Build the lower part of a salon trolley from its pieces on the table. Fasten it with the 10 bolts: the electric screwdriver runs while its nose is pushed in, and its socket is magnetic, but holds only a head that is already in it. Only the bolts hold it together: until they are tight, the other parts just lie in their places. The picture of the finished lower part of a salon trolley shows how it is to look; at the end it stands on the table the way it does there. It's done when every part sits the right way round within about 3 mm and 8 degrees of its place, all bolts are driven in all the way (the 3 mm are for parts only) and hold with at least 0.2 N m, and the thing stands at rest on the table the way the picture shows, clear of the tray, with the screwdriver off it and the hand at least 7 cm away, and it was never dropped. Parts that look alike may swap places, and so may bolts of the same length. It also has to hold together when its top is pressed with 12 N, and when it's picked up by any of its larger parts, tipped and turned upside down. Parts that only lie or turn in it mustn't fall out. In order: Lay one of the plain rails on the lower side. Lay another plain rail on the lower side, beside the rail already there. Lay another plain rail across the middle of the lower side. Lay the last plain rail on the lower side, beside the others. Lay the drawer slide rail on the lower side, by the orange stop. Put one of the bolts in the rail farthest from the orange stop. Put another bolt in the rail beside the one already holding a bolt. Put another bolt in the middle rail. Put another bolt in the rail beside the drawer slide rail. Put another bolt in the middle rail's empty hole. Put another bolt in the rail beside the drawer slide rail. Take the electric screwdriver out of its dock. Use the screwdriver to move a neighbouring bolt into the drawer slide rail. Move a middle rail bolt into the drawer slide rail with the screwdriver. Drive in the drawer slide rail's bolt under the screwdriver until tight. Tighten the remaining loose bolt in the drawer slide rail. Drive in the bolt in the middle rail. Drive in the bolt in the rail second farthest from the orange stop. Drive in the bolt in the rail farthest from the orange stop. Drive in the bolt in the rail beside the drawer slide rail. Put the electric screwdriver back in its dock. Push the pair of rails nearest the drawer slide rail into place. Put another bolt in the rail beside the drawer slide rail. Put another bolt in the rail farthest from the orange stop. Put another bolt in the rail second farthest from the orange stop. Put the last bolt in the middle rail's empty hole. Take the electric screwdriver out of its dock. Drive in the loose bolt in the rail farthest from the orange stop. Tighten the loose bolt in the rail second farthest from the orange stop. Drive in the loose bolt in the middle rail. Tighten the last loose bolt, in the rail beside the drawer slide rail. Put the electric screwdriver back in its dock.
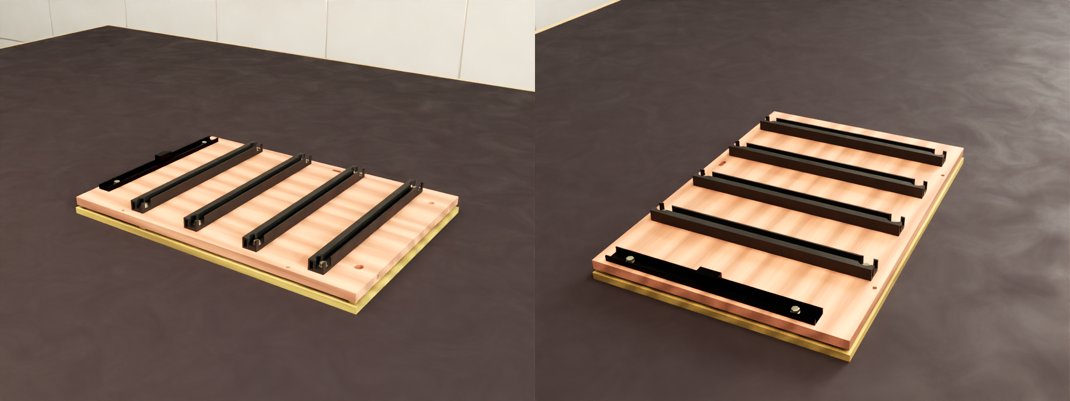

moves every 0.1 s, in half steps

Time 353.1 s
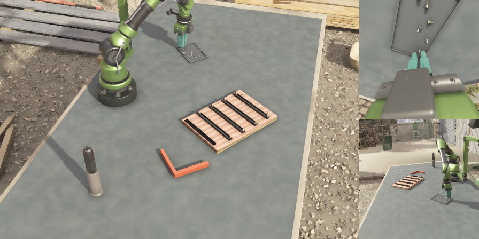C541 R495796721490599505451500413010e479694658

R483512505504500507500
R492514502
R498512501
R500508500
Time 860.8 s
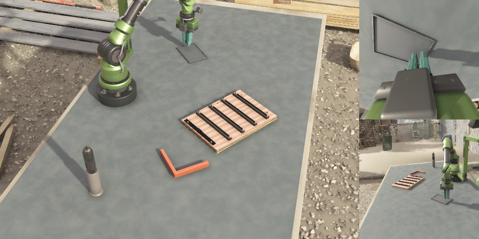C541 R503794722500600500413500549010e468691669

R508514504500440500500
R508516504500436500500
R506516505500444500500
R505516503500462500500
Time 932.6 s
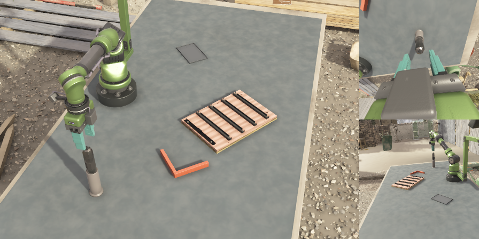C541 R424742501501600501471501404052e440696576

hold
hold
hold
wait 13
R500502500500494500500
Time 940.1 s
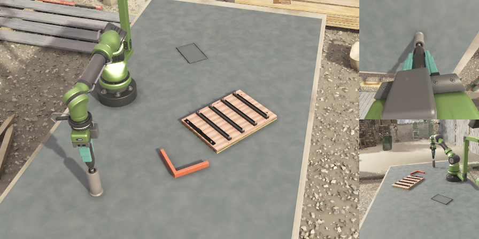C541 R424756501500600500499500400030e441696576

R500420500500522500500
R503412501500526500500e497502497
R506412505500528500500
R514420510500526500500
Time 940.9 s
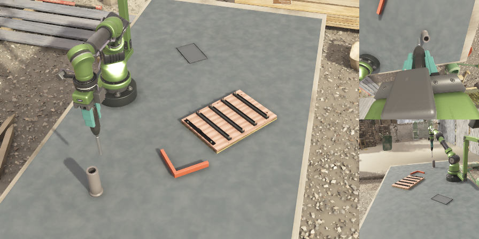C541 R433727510501600500470500404030e444688585

R578488576
R578490576502502499500
R577488574e518466580
R579488574
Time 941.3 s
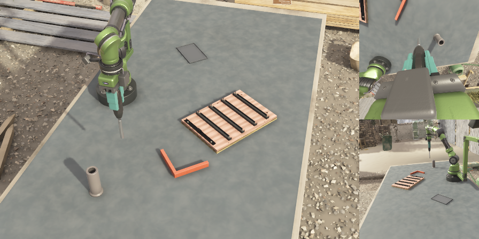C541 R449725526500600500469500405030e450679603

R582490575
R582492575
R579496574500502500500
R578498576
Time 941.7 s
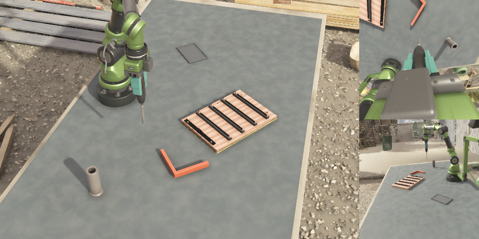C541 R466724542500600500469500405030e447673617

R580500576
R579500574
R577498574502502499500
R578498576
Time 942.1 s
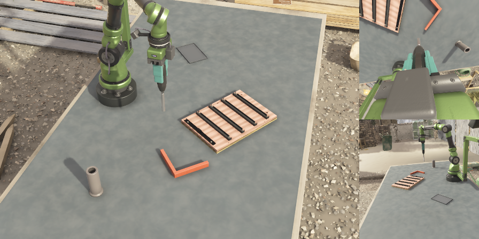C541 R483724558500600500468500405030e443671625

R580498576
R580498576
R577498574500502500500
R577500573
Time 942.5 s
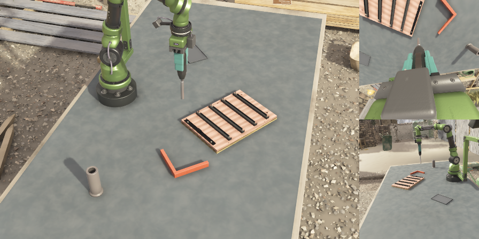C541 R499724575499600500467500406030e443671628

R577504573
R577512574
R576522575
R575532573499502498500
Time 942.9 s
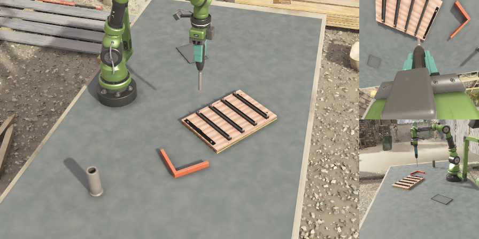C541 R515726591499600500467500406030e449672631

R574536571e543514524
R574538569
R572538570
R572538570
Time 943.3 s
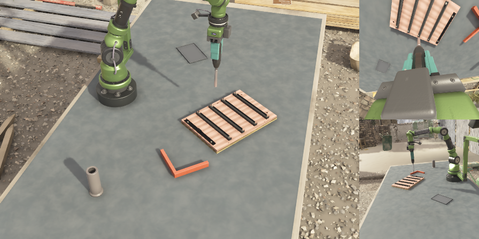C541 R531735606499600500466500406030e459676636

R573540567500502500500
R567542561
R555544548
R537548532
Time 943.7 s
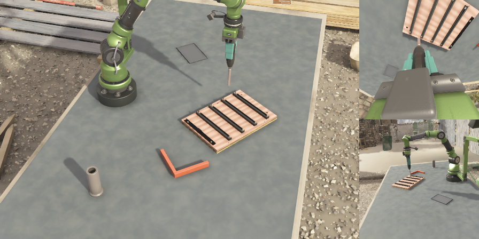C541 R545744619499600500465500406030e470682640

R517550516
R506548506
R501536502
R497524499
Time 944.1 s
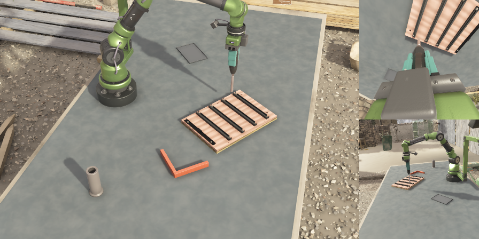C541 R547754621499600500465500406030e473684642

R497510499
hold
hold
hold
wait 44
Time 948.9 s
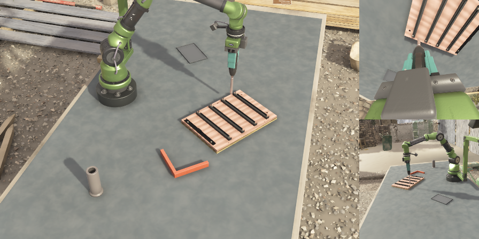C541 R547755621499600500465500406030e473684642

R506498505
R511500509
R519502515503500501500
R524500518
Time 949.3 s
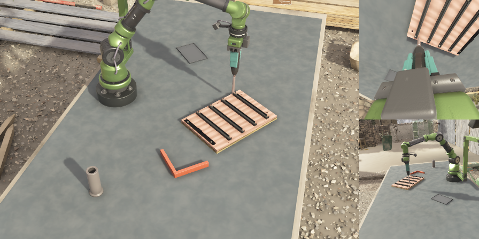C541 R550756623499600501465500406030e475686642

R521506514
R514512510
R508514504
R503510501
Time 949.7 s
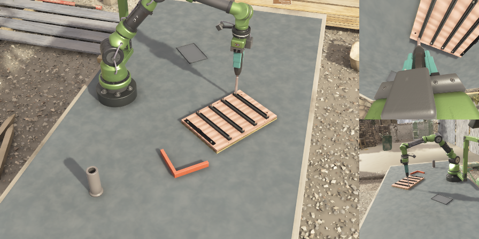C541 R552758625499600501465500406030e478688643

R498506501
R496504501
hold
R499500504
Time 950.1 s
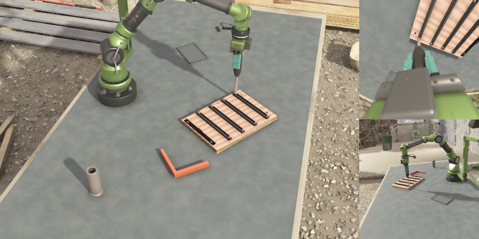C541 R552759625499600501465500406030e478688643

R503500503
R505500503
R504500499
R503500497
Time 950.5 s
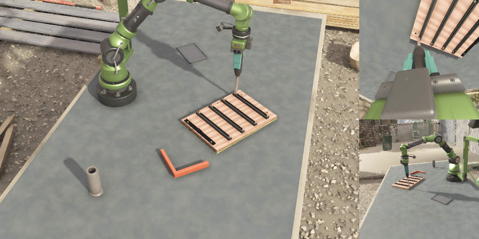C541 R552759625498600501465500406030e478689643

R501500496
R499500496
R497500497
R496502499
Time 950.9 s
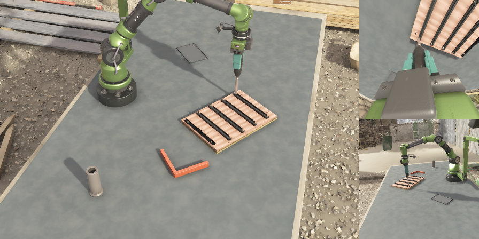C541 R552759625499600502465501406030e478688642

hold
R501504502
R501508502
R501512502
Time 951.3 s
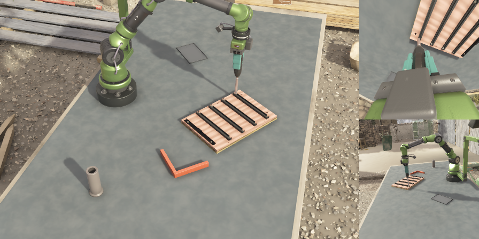C541 R552760625499600501465501406030e478688643

R501512502
R501512502
R500512500
hold
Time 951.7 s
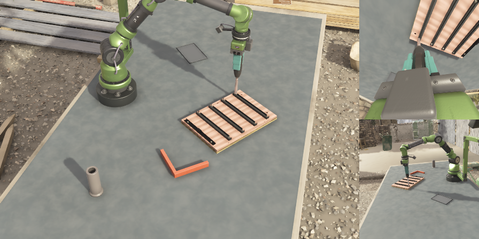C541 R552761625499600501465500406030e478689643

R500510500
R501510502
R501510502
R500510500
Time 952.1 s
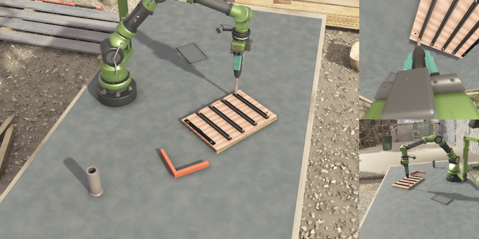C541 R552761625498600501465500406030e479689643

hold
R500510500
hold
hold
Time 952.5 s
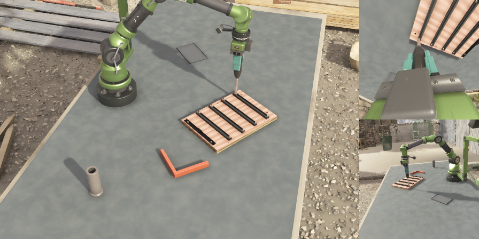C541 R552761625499600501465500406030e478689643

hold
hold
hold
hold
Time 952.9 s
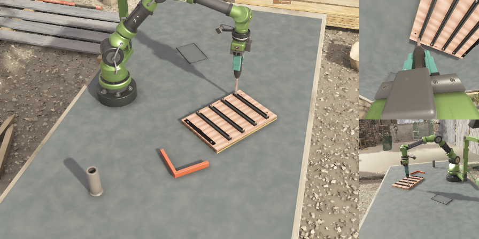C541 R552761625499600501465500406030e478689643

R500510500
hold
hold
R501510497
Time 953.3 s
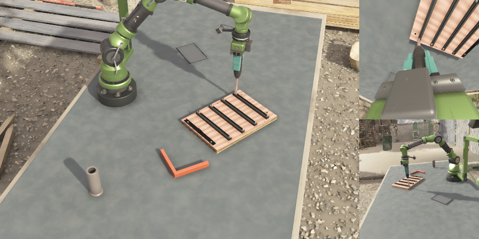C541 R552761625499600501465500406030e478689643

hold
R500510500
hold
hold
